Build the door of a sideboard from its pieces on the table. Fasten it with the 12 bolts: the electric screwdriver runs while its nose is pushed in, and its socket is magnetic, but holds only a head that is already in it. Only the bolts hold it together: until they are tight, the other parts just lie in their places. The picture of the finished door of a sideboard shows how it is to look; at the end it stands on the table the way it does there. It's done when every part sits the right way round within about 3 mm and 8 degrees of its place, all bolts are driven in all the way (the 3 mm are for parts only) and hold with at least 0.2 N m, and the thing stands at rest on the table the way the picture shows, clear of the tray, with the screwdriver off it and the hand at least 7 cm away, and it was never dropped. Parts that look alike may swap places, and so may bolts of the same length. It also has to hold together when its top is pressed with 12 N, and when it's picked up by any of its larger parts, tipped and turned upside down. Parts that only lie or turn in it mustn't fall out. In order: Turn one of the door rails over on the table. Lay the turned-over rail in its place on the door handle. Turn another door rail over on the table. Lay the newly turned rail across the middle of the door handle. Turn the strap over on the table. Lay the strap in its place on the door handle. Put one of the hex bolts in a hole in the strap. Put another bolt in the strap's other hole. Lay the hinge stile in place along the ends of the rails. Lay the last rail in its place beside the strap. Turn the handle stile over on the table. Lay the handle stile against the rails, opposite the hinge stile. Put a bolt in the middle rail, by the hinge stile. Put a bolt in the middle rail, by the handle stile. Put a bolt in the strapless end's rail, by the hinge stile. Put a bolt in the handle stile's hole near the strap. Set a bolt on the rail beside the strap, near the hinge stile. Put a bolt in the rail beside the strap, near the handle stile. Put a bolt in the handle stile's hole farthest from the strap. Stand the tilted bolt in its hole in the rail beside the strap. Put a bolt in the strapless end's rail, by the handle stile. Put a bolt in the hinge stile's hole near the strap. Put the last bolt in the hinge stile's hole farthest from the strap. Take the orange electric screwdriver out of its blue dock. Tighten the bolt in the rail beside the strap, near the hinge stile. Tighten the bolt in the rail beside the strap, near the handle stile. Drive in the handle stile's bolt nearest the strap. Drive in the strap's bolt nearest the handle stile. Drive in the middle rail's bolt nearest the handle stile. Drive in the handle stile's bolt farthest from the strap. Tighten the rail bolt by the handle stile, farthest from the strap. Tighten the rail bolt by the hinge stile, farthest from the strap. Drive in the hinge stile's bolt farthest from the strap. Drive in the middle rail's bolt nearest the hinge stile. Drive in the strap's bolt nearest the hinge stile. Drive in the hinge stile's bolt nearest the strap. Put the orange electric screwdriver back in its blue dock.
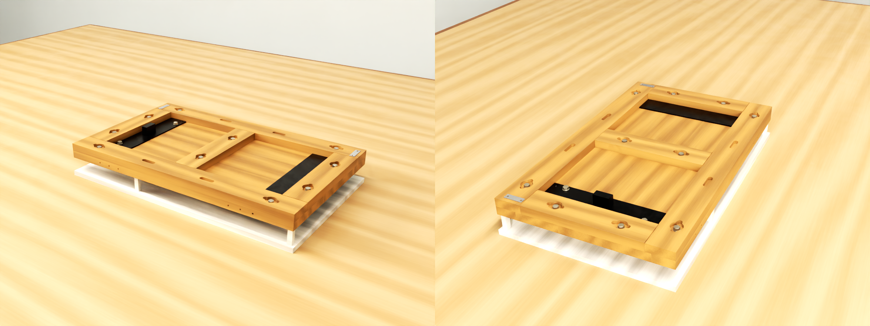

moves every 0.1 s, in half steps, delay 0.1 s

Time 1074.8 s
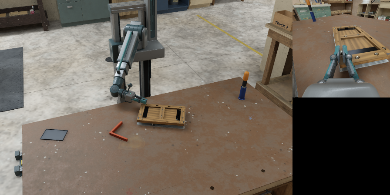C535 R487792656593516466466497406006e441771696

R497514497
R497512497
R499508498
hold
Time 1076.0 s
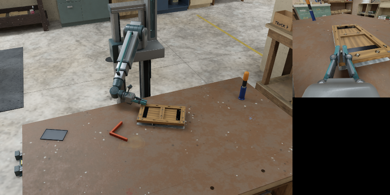C535 R487795656593516466466497406006e441773695

hold
hold
hold
hold
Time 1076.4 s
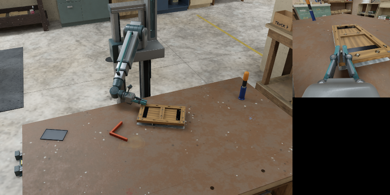C535 R487795656593516466466497406006e441773695

hold
hold
hold
hold
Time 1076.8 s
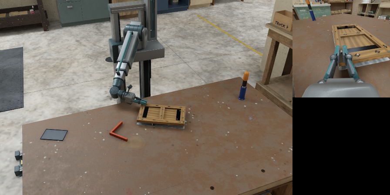C535 R487795656593516466466497406006e441773695

hold
hold
hold
hold
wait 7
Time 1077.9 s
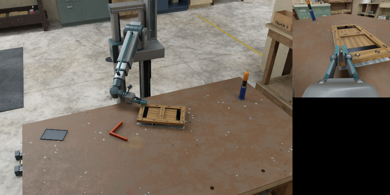C535 R487795656593516466466497406006e441773695

hold
hold
hold
hold
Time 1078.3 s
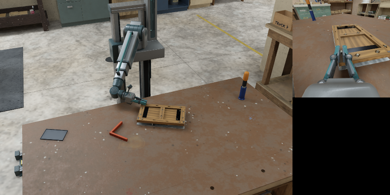C535 R487795656593516466466497406006e441773695

hold
hold
hold
hold
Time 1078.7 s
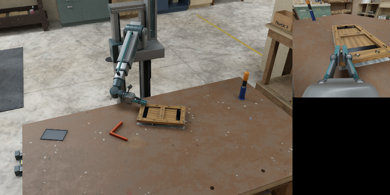C535 R487795656593516466466497406006e441773695

hold
hold
hold
hold
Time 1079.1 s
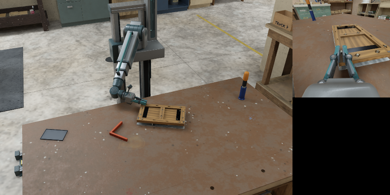C535 R487795656593516466466497406006e441773695

hold
hold
hold
hold
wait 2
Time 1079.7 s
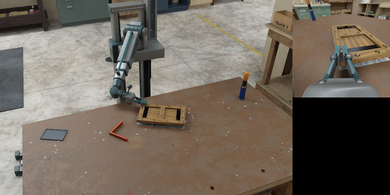C535 R487795656593516466466497406006e441773695

hold
hold
R500502500
hold
R498504501
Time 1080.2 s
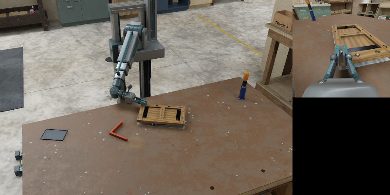C535 R487795656593516466466497406006e441774695

R498502501500500500507
hold
hold
hold
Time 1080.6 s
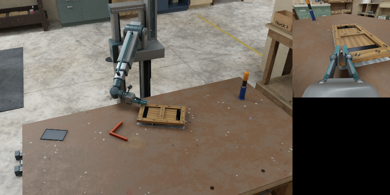C535 R487795656593516466466497406011e441774695

R502492499
R502478499
R503464500
R501460502
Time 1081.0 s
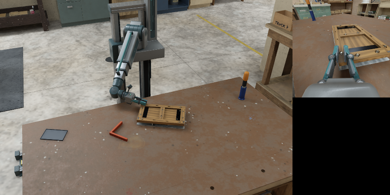C535 R487794656593516466466497406013e441773695

R503466503
R501478502
hold
hold
